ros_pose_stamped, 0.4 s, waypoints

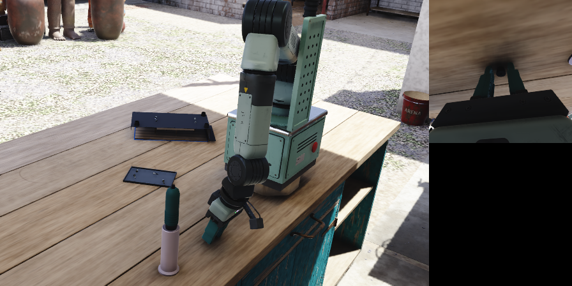R -53 382 780, 34 0 -94, 0 100 0, 29. Camera -594 1245 1478, 50 -77 -40, -82 -57 8
pose: {position: {x: -0.0530, y: 0.3817, z: 0.7800}, orientation: {x: 0.001, y: 0.985, z: 0.001, w: 0.174}}
gripper: {position: 0.0292}

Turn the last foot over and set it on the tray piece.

pose: {position: {x: -0.0531, y: 0.3823, z: 0.7773}, orientation: {x: 0.004, y: 0.985, z: 0.000, w: 0.171}}
gripper: {position: 0.0002}
